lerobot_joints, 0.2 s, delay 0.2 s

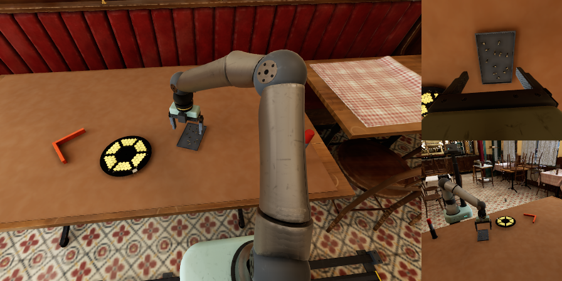R joints 12 45 45 91 -36 59 -115, 576 175 59, 0 0 -100, -35 -94 0, 110. Torso joints 405. Base. Camera 9 141 652, 63 -7 -77, -12 -99 0
{"j1.pos": 12.1, "j2.pos": 45.5, "j3.pos": 45.3, "j4.pos": 91.5, "j5.pos": -36.3, "j6.pos": 58.8, "j7.pos": -115.3, "grip.pos": 100, "t1.pos": 405.3, "forward.pos": 0.0, "left.pos": 0.0, "turn_left.pos": 0.0}

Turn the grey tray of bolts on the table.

{"j1.pos": 13.7, "j2.pos": 45.8, "j3.pos": 44.5, "j4.pos": 91.5, "j5.pos": -36.1, "j6.pos": 58.0, "j7.pos": -115.2, "grip.pos": 100, "t1.pos": 405.3, "forward.pos": 0.0, "left.pos": 0.1, "turn_left.pos": 0.0}
